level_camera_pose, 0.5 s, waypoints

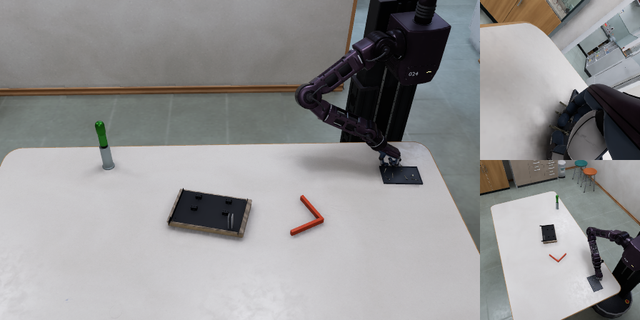R 597 1326 1470, 8 98 -15, 100 -8 1, 2, tips 14 29 90, 15 51 92, 5 36 60, -8 34 53, -18 33 47. Base. Camera 1328, 0 66 75, 100 -1 0
R649832617508598485600492501002t500500500i500500500m500500500r500500500l500500500 B500500500

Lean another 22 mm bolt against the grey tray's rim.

R648825612506600496600493497002r500500501l500500501
